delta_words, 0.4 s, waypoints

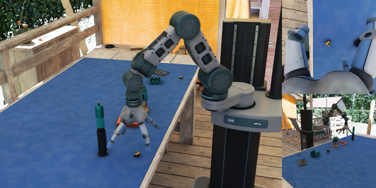R -48 737 1227, 0 100 0, -60 0 80, 156, tips 0 -87 158, 124 0 138, 0 88 159, -124 0 139. Base. Camera 823, -1 40 92, 100 3 0

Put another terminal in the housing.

R down 44 away 2 tipaway 0 close 33t500518499i500500500m500483499r500500500 B500500500
